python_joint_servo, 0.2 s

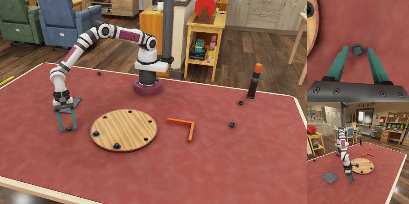R joints 32 61 68 4 54 89, 484 -236 19, 20 14 -97, 55 -84 -1, 46. Camera 1225 368 724, -81 -22 -54, -27 96 1
arm.servo_j([0.555, 1.068, 1.187, 0.062, 0.946, 1.552])
arm.gripper.move(0.046)

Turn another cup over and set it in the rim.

arm.servo_j([0.524, 1.081, 1.152, -0.044, 0.974, 1.660])
